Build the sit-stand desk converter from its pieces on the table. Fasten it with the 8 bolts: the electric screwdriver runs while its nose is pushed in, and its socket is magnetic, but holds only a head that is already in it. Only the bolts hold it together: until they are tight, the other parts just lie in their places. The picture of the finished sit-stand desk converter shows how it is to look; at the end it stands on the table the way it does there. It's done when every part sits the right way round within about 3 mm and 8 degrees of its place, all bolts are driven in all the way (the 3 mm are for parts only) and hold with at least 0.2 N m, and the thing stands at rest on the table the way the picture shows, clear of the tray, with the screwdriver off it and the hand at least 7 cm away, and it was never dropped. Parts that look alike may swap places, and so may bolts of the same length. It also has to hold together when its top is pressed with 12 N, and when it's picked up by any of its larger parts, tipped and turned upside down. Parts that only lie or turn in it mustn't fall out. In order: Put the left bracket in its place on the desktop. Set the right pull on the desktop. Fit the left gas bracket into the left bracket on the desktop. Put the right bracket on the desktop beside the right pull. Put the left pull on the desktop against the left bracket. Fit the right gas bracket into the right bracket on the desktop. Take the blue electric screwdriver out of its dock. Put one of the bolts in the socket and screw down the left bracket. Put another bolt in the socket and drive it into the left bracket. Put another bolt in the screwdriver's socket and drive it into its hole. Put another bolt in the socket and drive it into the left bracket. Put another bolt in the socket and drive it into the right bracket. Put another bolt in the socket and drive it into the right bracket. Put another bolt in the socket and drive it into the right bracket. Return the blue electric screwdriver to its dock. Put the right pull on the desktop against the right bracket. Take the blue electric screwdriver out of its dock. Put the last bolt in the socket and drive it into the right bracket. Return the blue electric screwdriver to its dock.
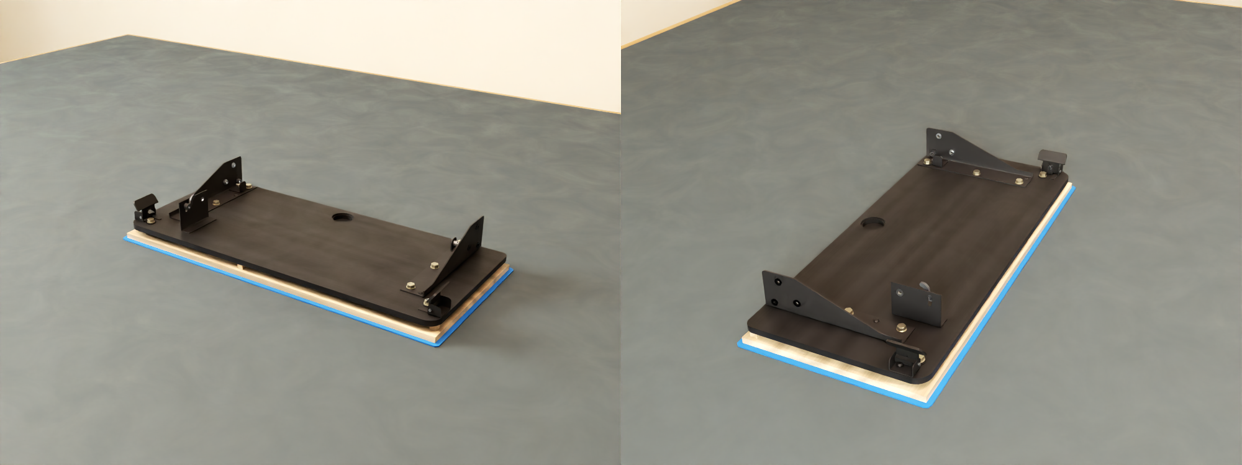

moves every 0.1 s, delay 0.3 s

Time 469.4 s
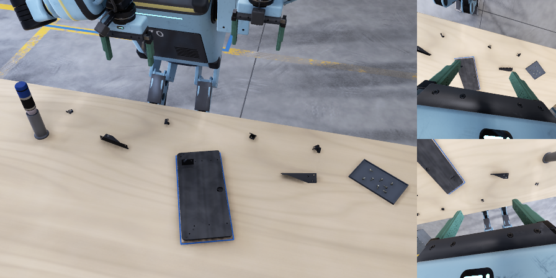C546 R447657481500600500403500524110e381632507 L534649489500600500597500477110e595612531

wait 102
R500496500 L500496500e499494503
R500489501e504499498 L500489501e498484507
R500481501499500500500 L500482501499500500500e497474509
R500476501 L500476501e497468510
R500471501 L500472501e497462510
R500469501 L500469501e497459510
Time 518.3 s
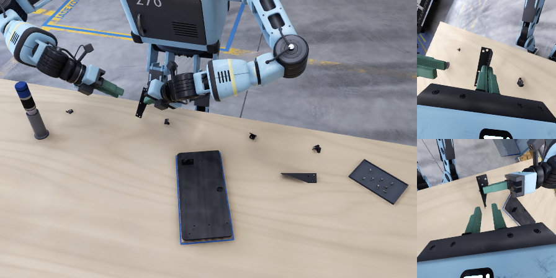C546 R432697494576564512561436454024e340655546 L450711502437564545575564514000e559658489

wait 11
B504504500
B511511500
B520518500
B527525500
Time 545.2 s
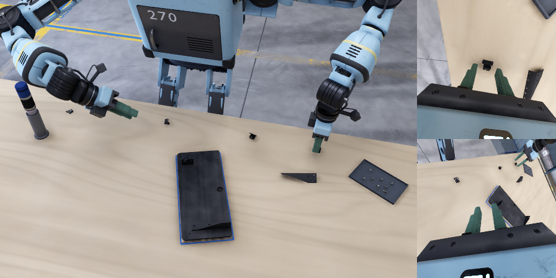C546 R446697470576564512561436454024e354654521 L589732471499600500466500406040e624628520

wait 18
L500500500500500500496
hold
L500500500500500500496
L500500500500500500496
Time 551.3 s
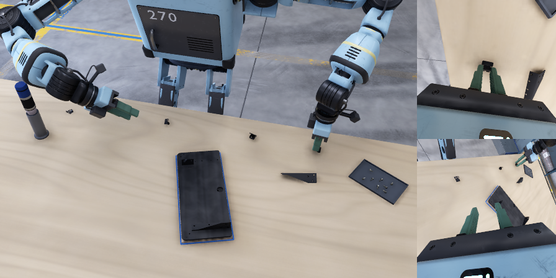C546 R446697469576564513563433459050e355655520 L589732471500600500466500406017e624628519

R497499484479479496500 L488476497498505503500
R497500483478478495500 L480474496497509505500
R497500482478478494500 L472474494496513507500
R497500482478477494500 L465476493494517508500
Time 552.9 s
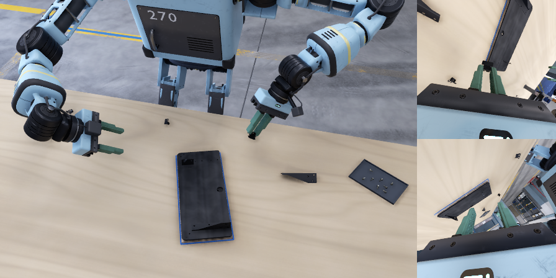C546 R441696441572562531489466594050e379659499 L530704458449582474418445487017e622631510

R507506494488488494500 L451500487477517506500
R510510500493492497500 L451500488476516505500
R511511503496496499500 L451500488474514504500
R511510505498499499500 L452501488474513504500e473535479
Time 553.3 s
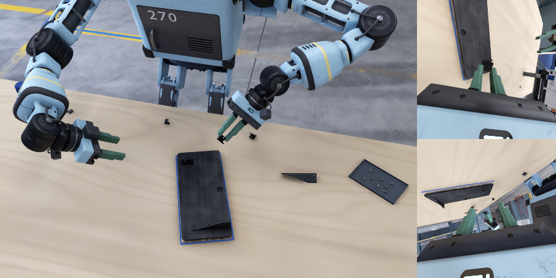C546 R442697436570562534459496591050e390656492 L506704453431564466427440534017e612643493

R509509505 L452502487473512504500
R506506503500500500500 L453502488473510504500
R504503502 L454504489473509503500
L457508489474507502500
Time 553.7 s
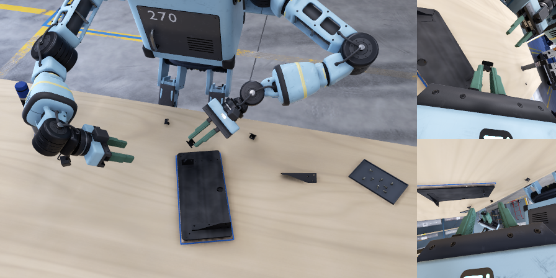C546 R446701437570563534456500590050e391659493 L487704449421548461440454565017e604654485

L461510490476506502500
R500500500 L468511492480504502500
L476511494485502502500
L485509496490501501500
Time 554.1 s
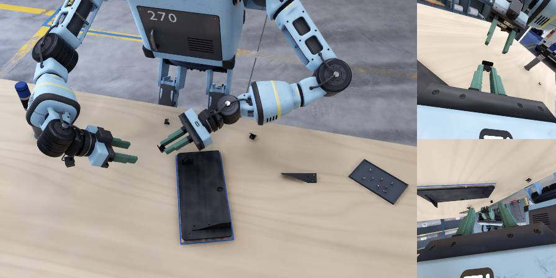C546 R448703438570563535456500590050e391660493 L466706444414527457452483586016e589672482

L491506498494501500500
hold
hold
hold
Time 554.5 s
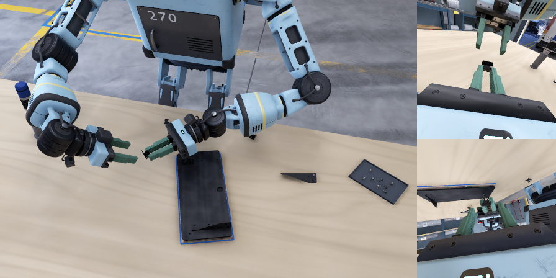C546 R448703438570563535456500590050e391660493 L456710442411516457456501590017e577686487

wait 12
R500500500500500500495
R501501500
R503503501500500500495
R505506503
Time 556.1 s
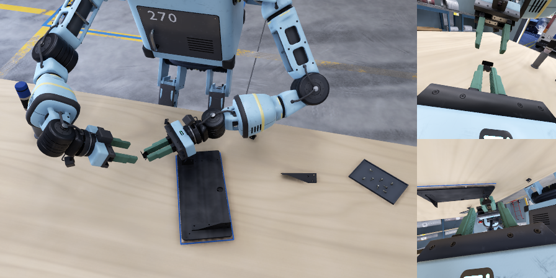C546 R448703438570563535456500590050e391660493 L456710442411516456456501590017e577687487

R507507505499500501495
R509509506
R510510506
R509509505
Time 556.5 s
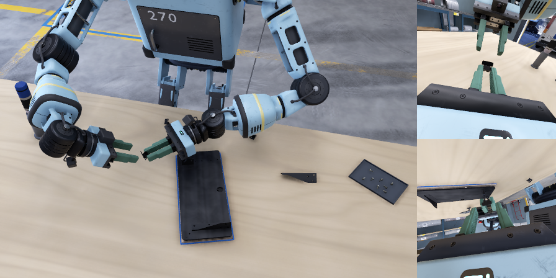C546 R449704439570563535456500590041e392661494 L456710442411516456456501590017e577687487

R507506503
R505504502
R503503501
hold
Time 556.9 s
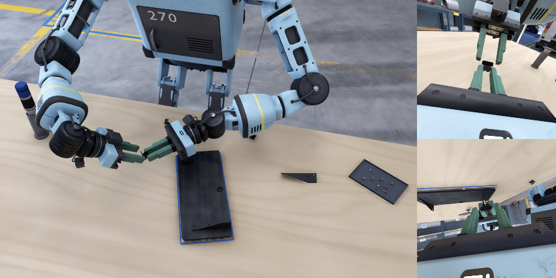C546 R454708441569564534456500590036e392664495 L456710442411516456456501590017e577687487

hold
R500500500499500500495
hold
hold
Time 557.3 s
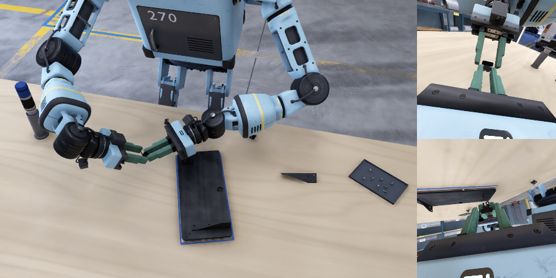C546 R455709441569564534456500590036e392665495 L456710442411516456456501590017e577687487

R500500500500501500495
hold
R500500500500500500495
hold
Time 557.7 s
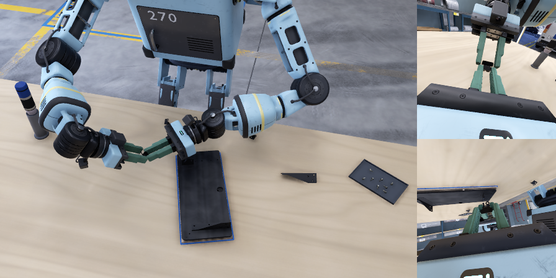C546 R455709441569564533456501590026e391665496 L456710442411516456456501590017e577687487

hold
hold
R500500500500500500495
hold
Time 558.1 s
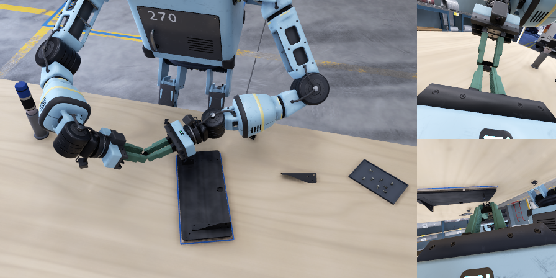C546 R455709441570564533456501590024e391665496 L456710442411516457456501590017e577687487

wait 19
L500501500500500500522
hold
L500500500
hold
hold
L501500501
L504499502
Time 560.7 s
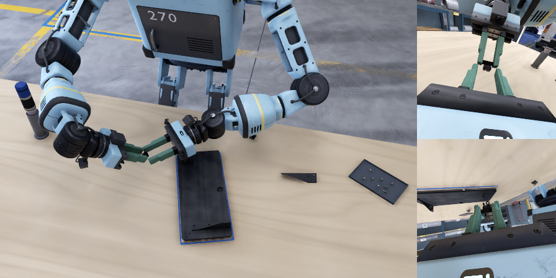C546 R455709441570564533456501590024e391665496 L456711442411516457456501590039e577687488

L507498504
L511496505
L516493508
L521489510
L526488510
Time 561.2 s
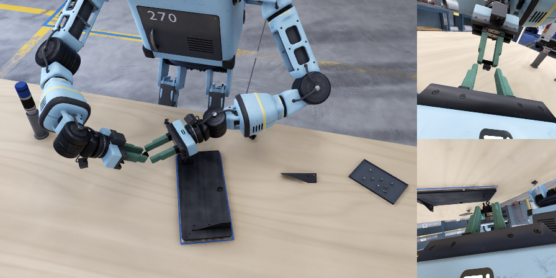C546 R455709441570564533456501590024e391665496 L458710443411516457456501590039e579686488

L531488508
L535491503
L538495498
L540501493
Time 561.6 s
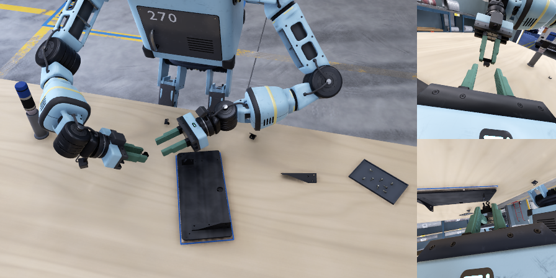C546 R455709441570564533456501590024e391665496 L467706447412516456456501590039e588682491

L542505490
L543508488
L541509487
L535508489
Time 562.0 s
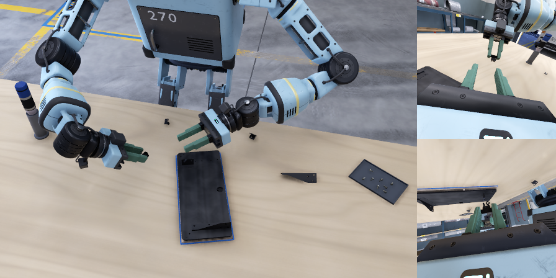C546 R455709441570564533456501590024e391665496 L484704446411516457456501590039e601677501

L529506491
L520504493
L511502495
L505501498
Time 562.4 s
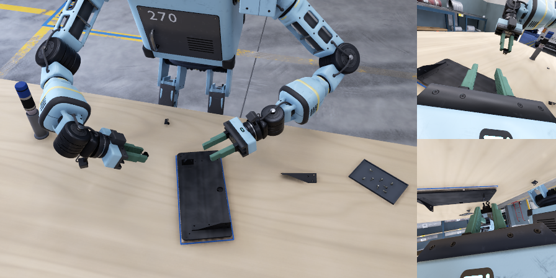C546 R455709441570564533456501590024e391665496 L503708441411516457456501590039e605680518

hold
hold
hold
hold
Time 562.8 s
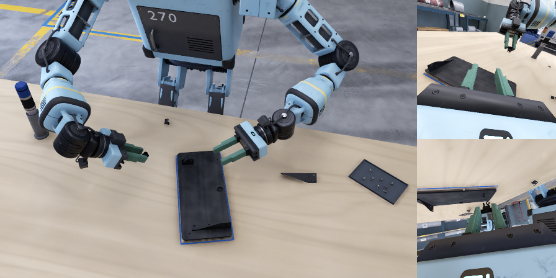C546 R455709441570564533456501590024e391665496 L508708439411516457456501590039e605680519

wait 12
R500499500500500500504
R500497500
R500495500
R500491501500499500500
R501488501499498501500
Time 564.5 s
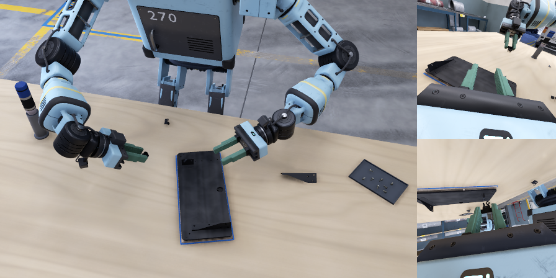C546 R455709441570564533456501590024e391665496 L508708439411516456456501590039e605680519

R503488503496497502500
R506492506492494503500
R510499509487489505500
R514505511483485507500
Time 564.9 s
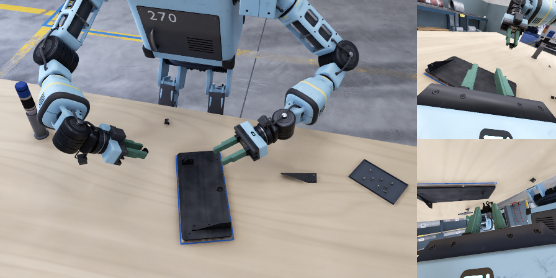C546 R455705442568565533454502589024e390663495 L508708439411516456456501590039e605680519

R518510513481482508500
R520514515480480510500
R520515516480477511500
R519514516481476512500
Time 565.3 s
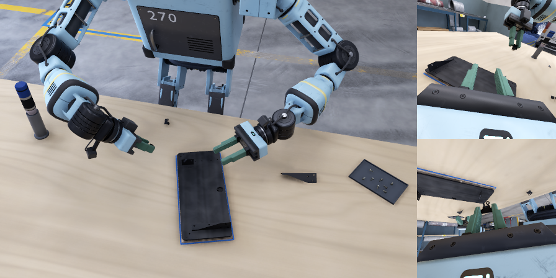C546 R460705446556578529438516577024e388662495 L508708439411516456456501590039e605680520

R518514516483475512500
R519514516485475513500
R518513514486475513500
R517512513488476513500
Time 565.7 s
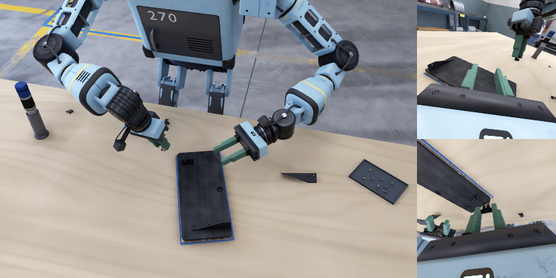C546 R470713454529594518410520539024e394660492 L508708439411516456456501590039e605680519

R514510512491479512500
R512507509494484510500
R508504506496489507500
R505502503498493504500
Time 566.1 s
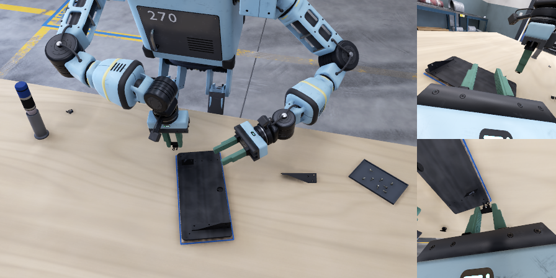C546 R477718460505600507400505502024e404657488 L508708439411516456456501590039e605680519

R502501502
hold
hold
hold
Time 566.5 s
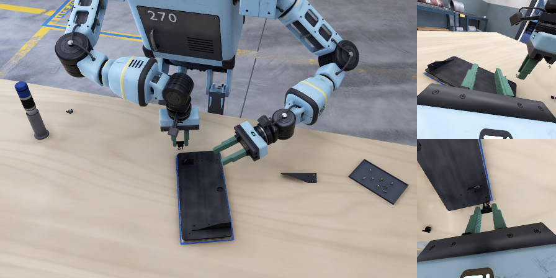C546 R480719461497600503401498490024e409656487 L508708439411516456456501590039e605680519

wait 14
R500502500
R501504500
R501508501
R501511503
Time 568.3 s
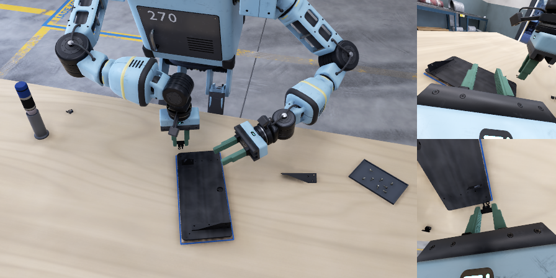C546 R480719461498600503400498490024e409656487 L508708439411516456456501590039e605680519

R500513503
R500512502
R500510501
R500506501
